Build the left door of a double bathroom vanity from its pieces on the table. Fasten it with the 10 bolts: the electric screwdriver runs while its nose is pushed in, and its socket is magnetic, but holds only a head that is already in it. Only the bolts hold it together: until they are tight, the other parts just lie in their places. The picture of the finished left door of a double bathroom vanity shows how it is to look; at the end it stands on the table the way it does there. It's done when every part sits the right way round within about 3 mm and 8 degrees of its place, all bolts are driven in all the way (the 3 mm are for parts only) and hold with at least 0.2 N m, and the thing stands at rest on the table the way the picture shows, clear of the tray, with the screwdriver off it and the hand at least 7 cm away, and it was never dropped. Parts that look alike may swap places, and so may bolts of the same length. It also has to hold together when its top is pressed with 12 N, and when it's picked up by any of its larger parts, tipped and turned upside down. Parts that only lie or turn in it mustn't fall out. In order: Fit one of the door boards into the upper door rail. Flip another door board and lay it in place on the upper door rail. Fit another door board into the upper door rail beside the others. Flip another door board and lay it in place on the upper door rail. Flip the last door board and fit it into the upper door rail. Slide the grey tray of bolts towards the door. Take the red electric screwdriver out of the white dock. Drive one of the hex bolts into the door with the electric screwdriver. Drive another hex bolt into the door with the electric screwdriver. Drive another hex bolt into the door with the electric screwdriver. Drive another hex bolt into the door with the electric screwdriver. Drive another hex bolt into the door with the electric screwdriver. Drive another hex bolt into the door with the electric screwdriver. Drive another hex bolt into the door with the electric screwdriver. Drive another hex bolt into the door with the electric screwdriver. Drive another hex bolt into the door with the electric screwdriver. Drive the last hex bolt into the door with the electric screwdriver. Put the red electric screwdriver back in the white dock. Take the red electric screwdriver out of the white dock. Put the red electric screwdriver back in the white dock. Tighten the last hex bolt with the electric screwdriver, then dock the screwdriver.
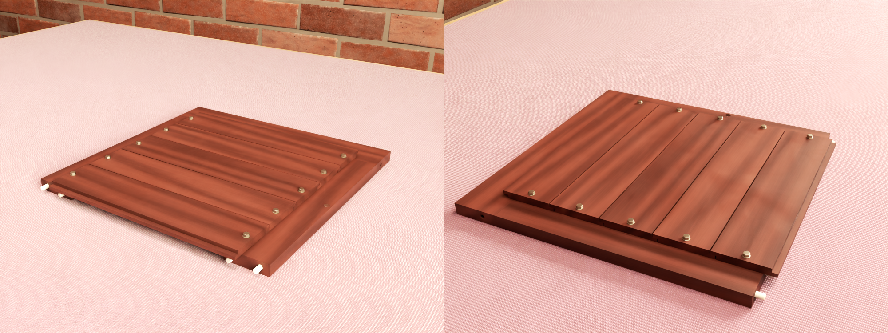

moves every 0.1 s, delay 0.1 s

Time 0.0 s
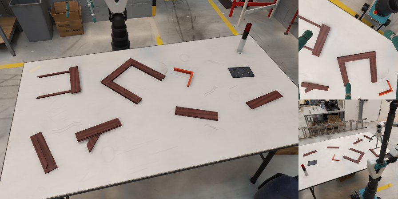C549 R408664558500600501598500522175t500404700i583548700m417548700e342575617

R501499501
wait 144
R500498501500499500500t500502500i498499500m502499500
R496497498499495500500t500509503i488493504m512493504e486512494
R491499494498489499500t500521505i473485507m527485507e473525486
R482516487496480499500t500535506i456475506m544475506e458544475
R474535481495472498500t500533503i459476502m541476502
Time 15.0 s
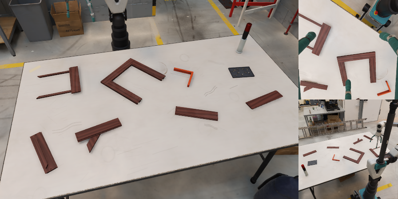C549 R407663557500600500597500526151t500415703i570540704m430540704e339577616

R469551477494467498500t500530498i463479495m537479495
R468557475493465499500t500527492i472484488m528484488
R469558476492464500500t500493494i521512494m479512494e461558488
R470558477491464501500t500512497i506503499m494503499
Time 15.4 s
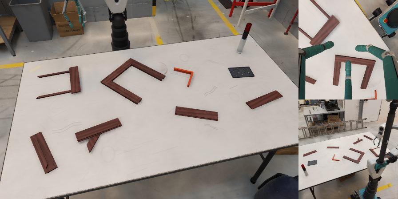C549 R398677550503600495583500556041t500460702i518511701m482511701e325593609

R471558477491464501500t500507500i508504501m492504501
R470559476491464501500t500500499i504502500m496502500
R470559477491464502500t500483500i515509500m485509500
R470559476490465503500t500500499i501501500m499501500
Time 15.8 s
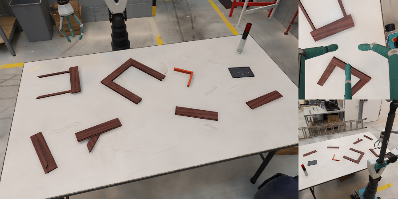C549 R388696542507599488554507584059t500463700i531518700m469518700e314612607

R470558476490465503500t500503500i499500499m501500499
R469558476490465504500t500496500i504502500m496502500
R469558476489465505500t500490500
R470556477489466505500t500499500i501501500m499501500
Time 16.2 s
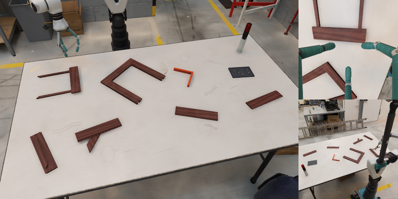C549 R378715533511598481518517597074t500457699i537522699m463522699e306631608

R474551479490469505500t500502500i499499500m501499500
R479542482492475504500e494565514
R487527488494484504500
R493513495496492502500
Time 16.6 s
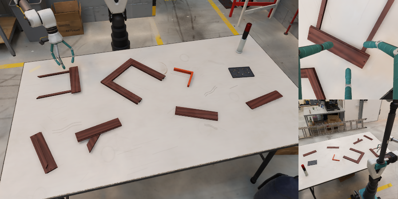C549 R368732526514596475482527595080t500454699i540523700m460523700e302654613

Re499508503
hold
hold
hold
